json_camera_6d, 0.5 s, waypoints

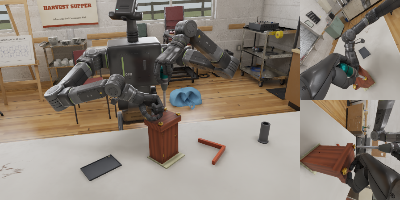R 34 82 953, 51 84 -20, 74 -30 60, 0, tips 17 37 106, 19 57 108, 6 44 74, -10 40 66, -21 39 60. L 60 -87 985, 2 93 37, 79 -25 56, 27, tips 16 -27 124, 24 -68 125, 6 -69 125, -10 -43 56, -22 -42 51. Base. Camera 654, -5 -92 -40
{"right": {"position": [0.034, 0.082, 0.953], "rotation": [-0.444, 0.456, 0.772, 0.737, -0.305, 0.604], "gripper": 0.000, "thumb": [0.017, 0.037, 0.106], "index": [0.019, 0.057, 0.108], "middle": [0.006, 0.044, 0.074], "ring": [-0.010, 0.040, 0.066], "little": [-0.021, 0.039, 0.060]}, "left": {"position": [0.060, -0.087, 0.985], "rotation": [-0.613, -0.282, 0.738, 0.790, -0.246, 0.562], "gripper": 0.027, "thumb": [0.016, -0.027, 0.124], "index": [0.024, -0.068, 0.125], "middle": [0.006, -0.069, 0.125], "ring": [-0.010, -0.043, 0.056], "little": [-0.022, -0.042, 0.051]}, "base": [0.000, 0.000, 0.000]}

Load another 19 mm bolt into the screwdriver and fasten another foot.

{"right": {"position": [0.034, 0.082, 0.953], "rotation": [-0.444, 0.456, 0.772, 0.737, -0.305, 0.604], "gripper": 0.000, "thumb": [0.018, 0.037, 0.106], "index": [0.019, 0.057, 0.108], "middle": [0.006, 0.044, 0.074], "ring": [-0.010, 0.041, 0.066], "little": [-0.021, 0.039, 0.060]}, "left": {"position": [0.060, -0.083, 0.987], "rotation": [-0.613, -0.282, 0.738, 0.790, -0.245, 0.562], "gripper": 0.011, "thumb": [0.019, -0.055, 0.114], "index": [0.021, -0.054, 0.121], "middle": [0.006, -0.054, 0.120], "ring": [-0.011, -0.042, 0.056], "little": [-0.021, -0.042, 0.051]}, "base": [0.000, 0.000, 0.000]}
